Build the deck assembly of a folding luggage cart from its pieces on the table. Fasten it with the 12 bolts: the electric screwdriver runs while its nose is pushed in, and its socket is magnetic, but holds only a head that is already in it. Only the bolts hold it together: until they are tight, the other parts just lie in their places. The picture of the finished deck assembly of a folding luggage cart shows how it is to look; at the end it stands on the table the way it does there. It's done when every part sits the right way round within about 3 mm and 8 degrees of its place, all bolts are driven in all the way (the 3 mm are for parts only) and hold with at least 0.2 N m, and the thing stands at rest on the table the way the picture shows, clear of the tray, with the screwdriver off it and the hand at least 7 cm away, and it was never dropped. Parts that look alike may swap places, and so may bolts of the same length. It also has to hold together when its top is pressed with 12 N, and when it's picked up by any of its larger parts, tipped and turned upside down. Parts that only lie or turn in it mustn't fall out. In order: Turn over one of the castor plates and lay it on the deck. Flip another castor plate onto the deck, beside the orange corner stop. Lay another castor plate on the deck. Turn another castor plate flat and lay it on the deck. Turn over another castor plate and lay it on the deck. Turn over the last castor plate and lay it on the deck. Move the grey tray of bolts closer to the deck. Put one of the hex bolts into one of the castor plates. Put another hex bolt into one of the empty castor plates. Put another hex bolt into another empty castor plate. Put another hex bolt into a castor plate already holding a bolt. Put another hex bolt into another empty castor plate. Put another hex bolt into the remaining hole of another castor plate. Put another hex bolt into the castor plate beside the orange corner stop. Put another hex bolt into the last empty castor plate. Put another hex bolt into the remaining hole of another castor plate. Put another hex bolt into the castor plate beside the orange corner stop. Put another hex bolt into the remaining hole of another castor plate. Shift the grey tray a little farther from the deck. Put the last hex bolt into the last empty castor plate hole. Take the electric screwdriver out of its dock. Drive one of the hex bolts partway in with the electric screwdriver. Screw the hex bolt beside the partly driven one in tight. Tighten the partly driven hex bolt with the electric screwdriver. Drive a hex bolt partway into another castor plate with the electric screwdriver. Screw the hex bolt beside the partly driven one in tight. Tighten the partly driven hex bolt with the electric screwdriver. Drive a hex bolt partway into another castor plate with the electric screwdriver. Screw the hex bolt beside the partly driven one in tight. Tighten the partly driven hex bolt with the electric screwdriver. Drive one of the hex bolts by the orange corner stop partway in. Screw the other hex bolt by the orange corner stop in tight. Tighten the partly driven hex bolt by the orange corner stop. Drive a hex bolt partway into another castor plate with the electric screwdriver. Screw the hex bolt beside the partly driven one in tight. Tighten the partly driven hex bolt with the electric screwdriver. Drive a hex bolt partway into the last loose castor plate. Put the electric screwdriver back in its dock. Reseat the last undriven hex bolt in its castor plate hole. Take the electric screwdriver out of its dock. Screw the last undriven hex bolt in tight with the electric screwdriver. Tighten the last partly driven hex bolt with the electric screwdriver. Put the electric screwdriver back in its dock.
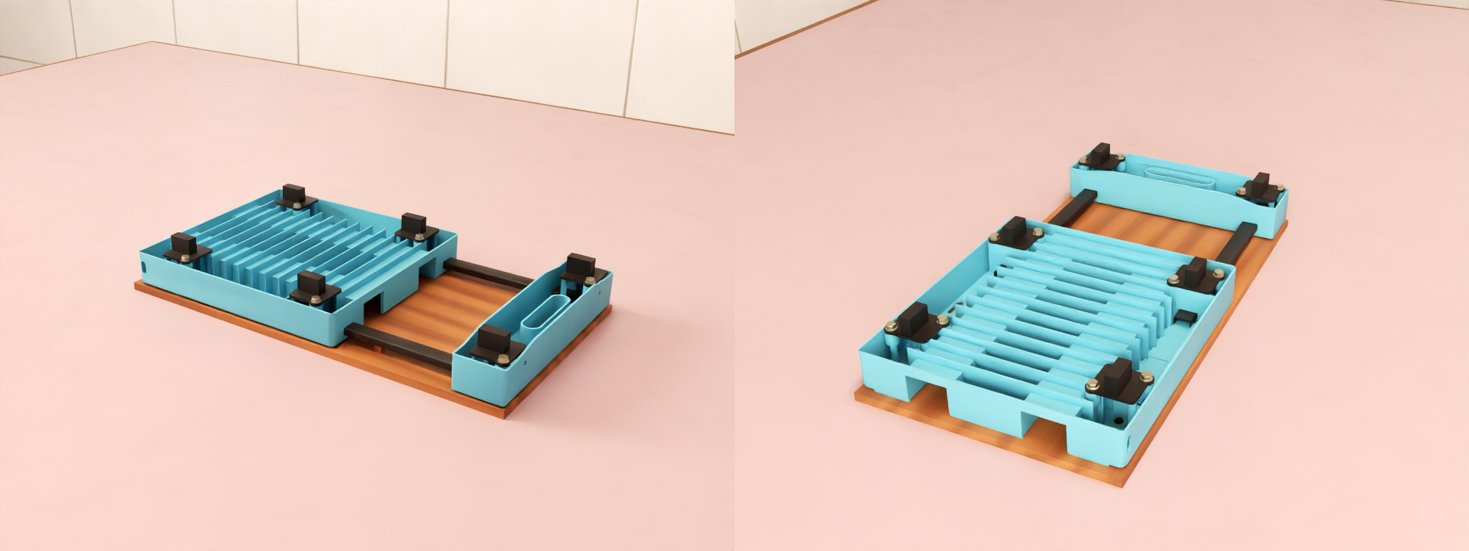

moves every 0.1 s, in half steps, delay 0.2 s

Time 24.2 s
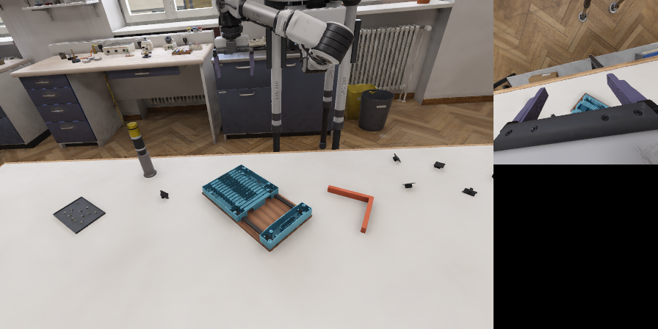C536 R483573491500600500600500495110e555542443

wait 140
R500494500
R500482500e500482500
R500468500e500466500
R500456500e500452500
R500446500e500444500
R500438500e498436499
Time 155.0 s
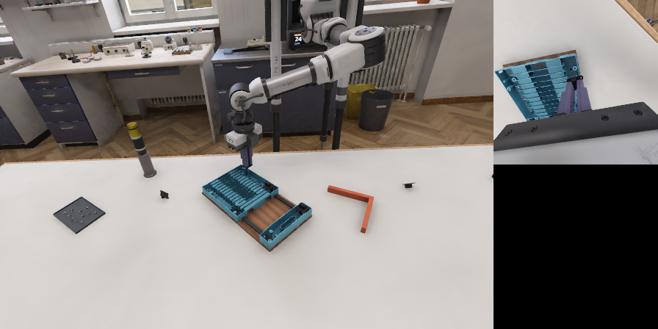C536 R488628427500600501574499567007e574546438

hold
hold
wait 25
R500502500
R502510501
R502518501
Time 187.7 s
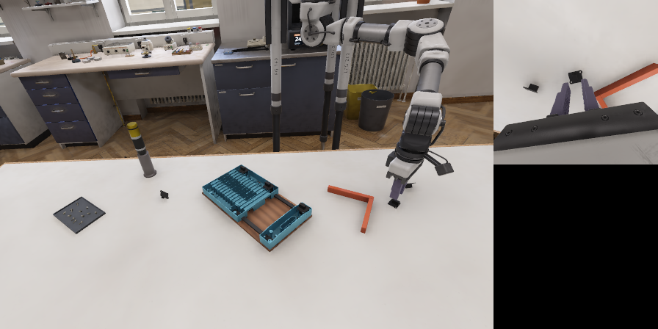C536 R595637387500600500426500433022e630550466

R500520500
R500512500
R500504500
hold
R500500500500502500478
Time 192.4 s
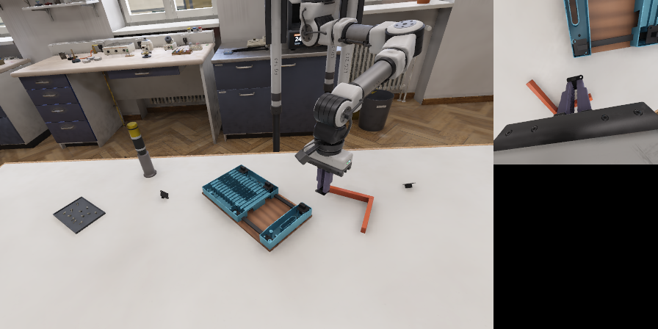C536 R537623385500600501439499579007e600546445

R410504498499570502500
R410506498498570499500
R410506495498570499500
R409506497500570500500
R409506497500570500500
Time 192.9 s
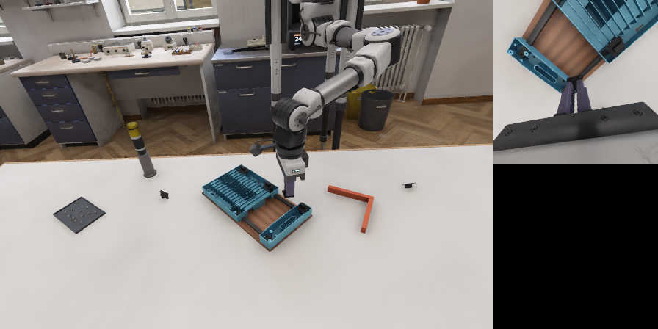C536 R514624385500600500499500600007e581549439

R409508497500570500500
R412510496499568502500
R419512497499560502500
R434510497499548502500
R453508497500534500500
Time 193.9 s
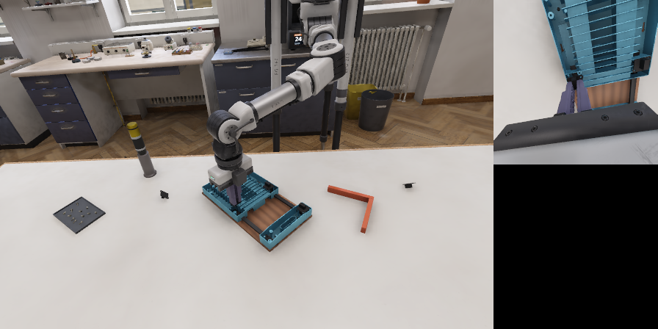C536 R481628383501600500575500566007e551554438

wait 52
R500504500
R501510498
R500518497
R498522499
R499522502
R500514500
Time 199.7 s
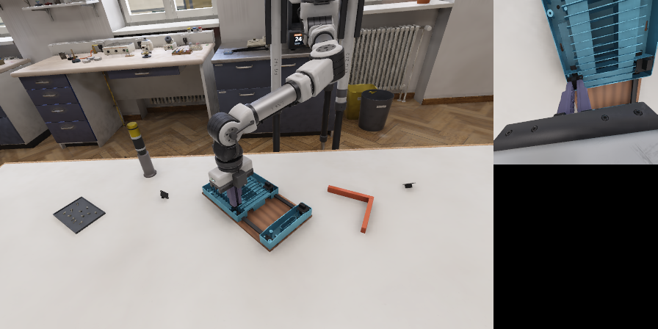C536 R481630383501600500575500566007e551555438

R500508500
R500504500
R500504500
hold
hold
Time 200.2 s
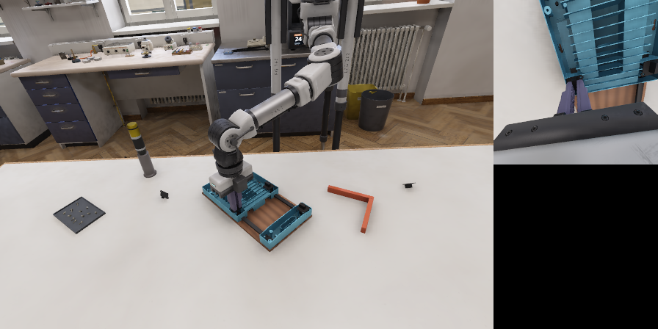C536 R481633383501600500575500566007e550557438

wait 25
R500500500502500501514
R500500500502500501509
hold
hold
hold
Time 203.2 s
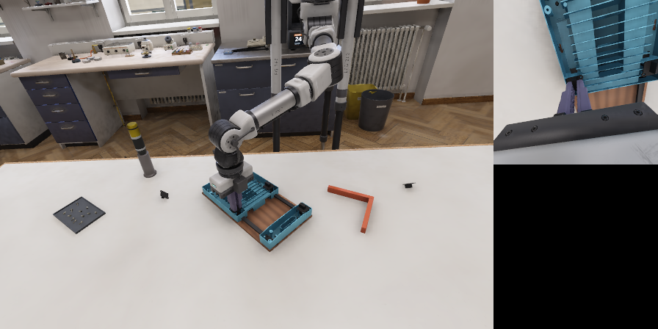C536 R481634383500600500575500566013e550557438

hold
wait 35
R500498500
R500488500
R502478501500500500530
R513464503
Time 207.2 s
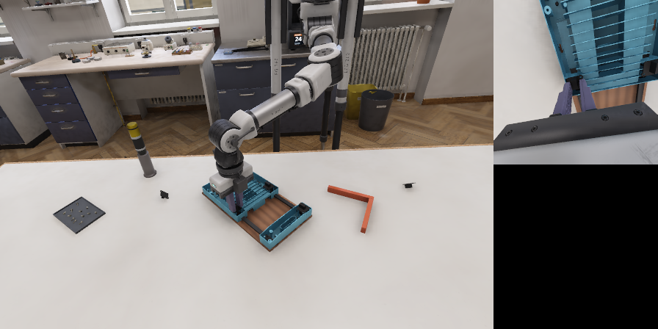C536 R481633383500600500575500566016e550556438

R530456504501494498500
R559458508507476498500
R582468511511456499500
R596478513515442497500
R602484515518436497500
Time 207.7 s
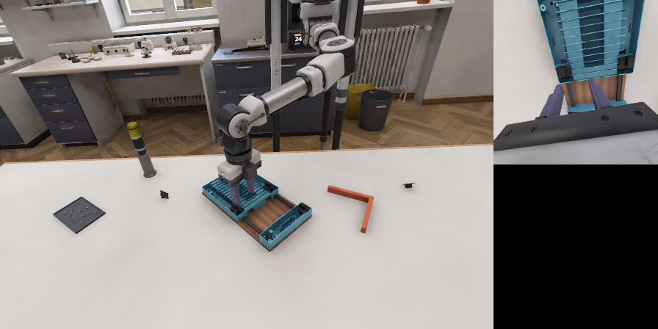C536 R492623385500600504563496577046e563551437

R602488518518436494500
R604492516516438493500
R602496515518442491500
R604500516517442489500
R602500515516444487500
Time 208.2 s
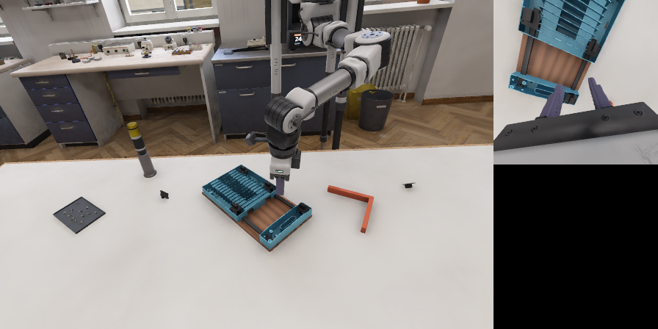C536 R519620389499598519511481598046e585549439

R602500515516446487500
R602500515517446486500
R604500516517446483500
R604502516515448482500
R604502516515450482500
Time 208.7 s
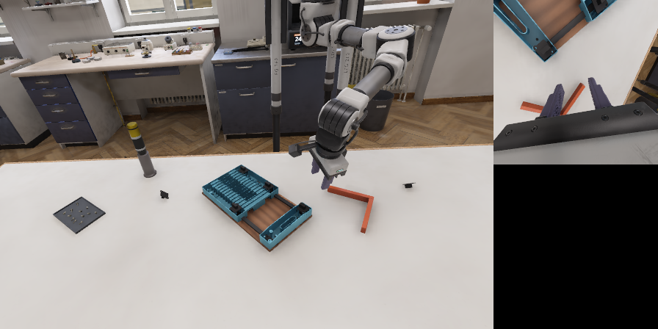C536 R546620393498594533460469586046e601548445

R602504515515452482500
R603506514515452479500
R601508514516452477500
R599508515515454476500
R599510515515454476500
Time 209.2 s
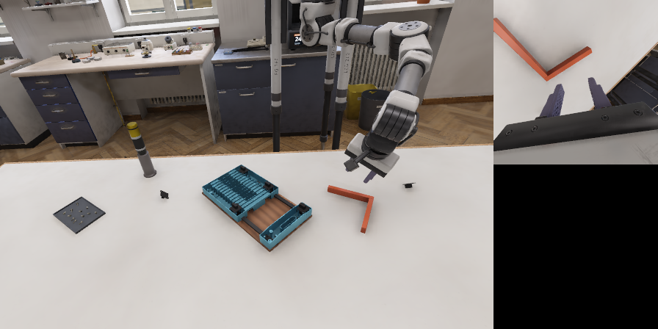C536 R574621397497589545421471554046e612547451

R602510515515454476500
R602510515515456473500
R599510515515458473500
R589512515513464475500
R576510512511470478500
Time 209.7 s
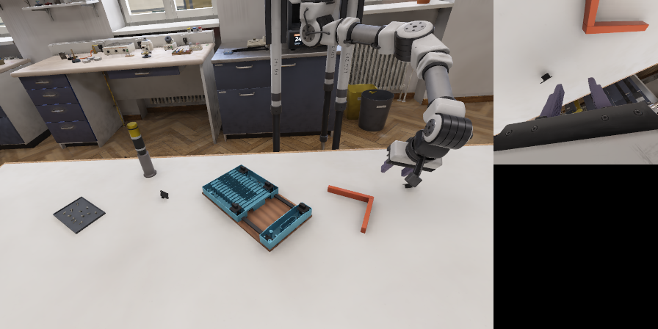C536 R600624401496583555402487513046e616549454

R556506508508478484500
R536504507506486490500
R516504503502494494500
hold
hold
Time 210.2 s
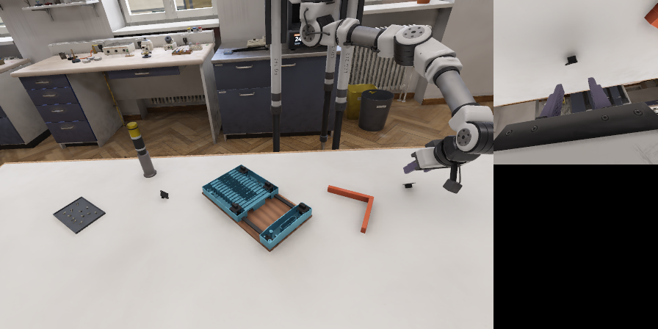C536 R614626403496580560400499494046e616551454

hold
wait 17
R500504500
R500510500500498500500
R499520502500496500500
R500532503500494500500
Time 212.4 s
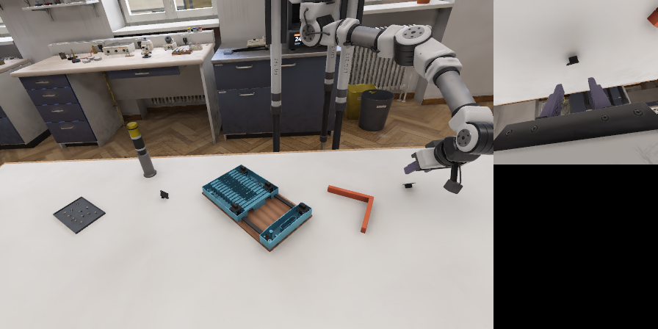C536 R614626403496580560400500494046e616552454

R500538503500494500500
R499540502500496500500
R497536500
R500530500
R500522500
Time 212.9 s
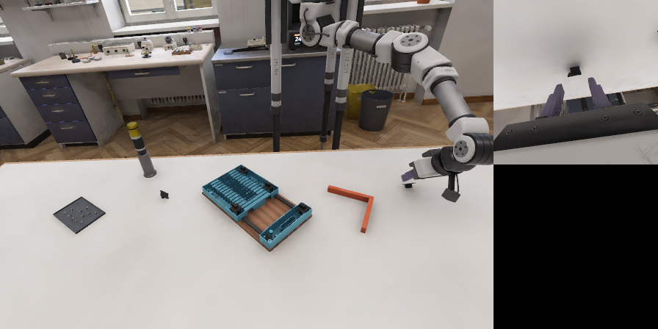C536 R613635403494580560400500490046e614558453

R500514500
R500506500
hold
R500500500500500500460
R500500500500500500460
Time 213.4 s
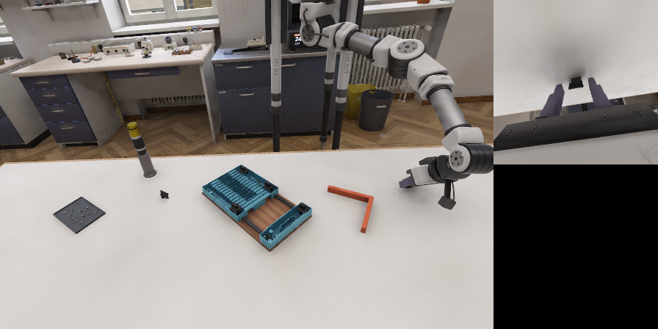C536 R613639403494580560400500490046e613560453

R500500500500500500460
hold
R500500500500500500462
hold
hold
hold
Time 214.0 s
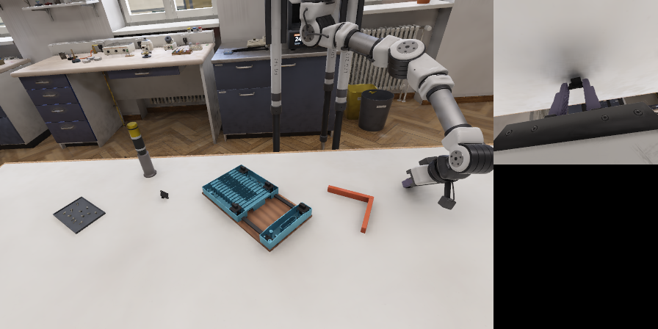C536 R613639403494580560400500490026e613560453

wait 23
R500494500
R498484499
R495476496498494490500
R491476492494486476500
R487480487488478461500
R484488484483472449500
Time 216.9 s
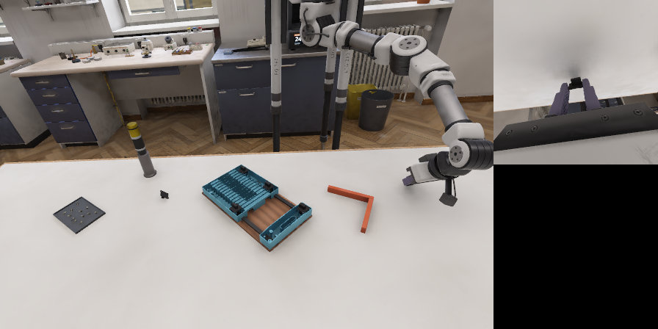C536 R612635403497582558401507485026e615556454

R483492483479468444500
R483496483475466443500
R481498482471466444500
R481500482470466446500
R480500480467466449500
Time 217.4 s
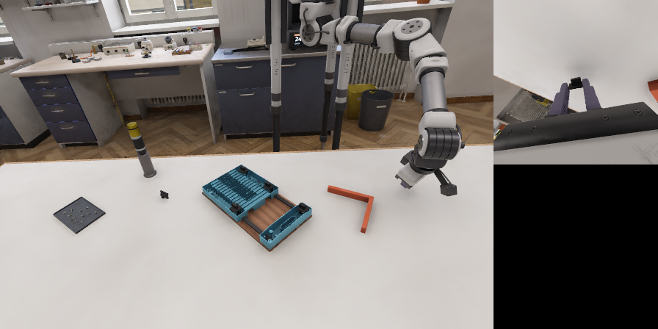C536 R608633398525586544424546454026e614545452

R480502480464466449500
R480500480461466449500
R480502480459468453500e466504482
R478504479455470454500e472518484
R478506479453470456500
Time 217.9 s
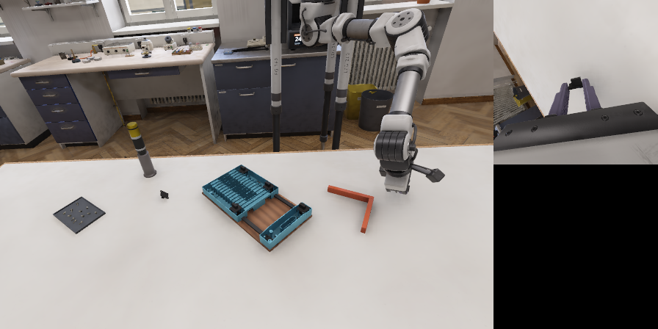C536 R603634393553580527467549419026e605541447

R478502479451470456500
R480506480449472458500
R480508480451478462500
R483508483458482470500e460528485
R488510490470488480500e480534493
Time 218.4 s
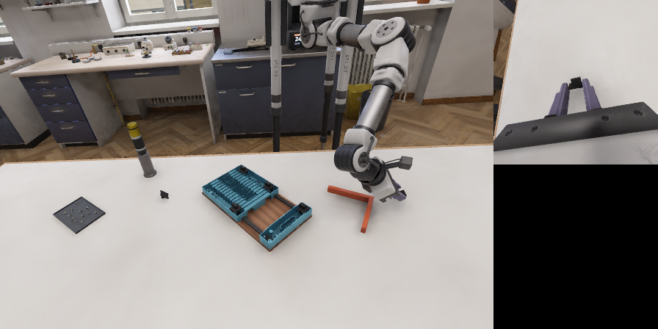C536 R597635388576563511503514401026e593545442

R495514496486494491500
R500514500497498497500e500522500
R500512500
R499510502
hold
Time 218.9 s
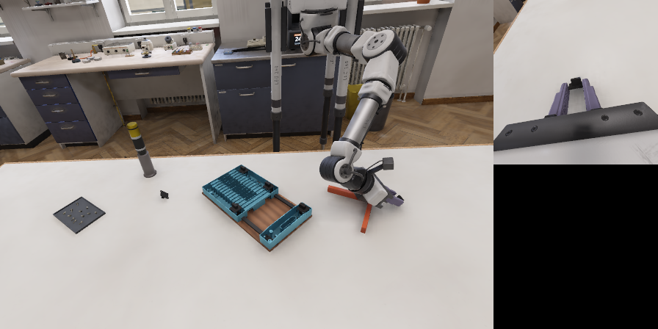C536 R596639387581557508510500400026e591552441

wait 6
R500500500500500500520
hold
hold
hold
hold
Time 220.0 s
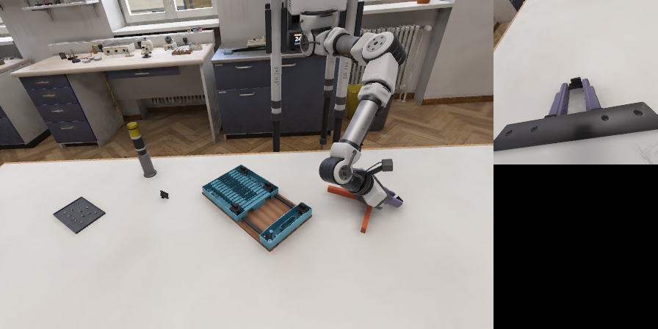C536 R596639386581558508510500400026e590552441

hold
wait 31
R500492500
R500480500
R501466498503502503500
R501456498509506508476
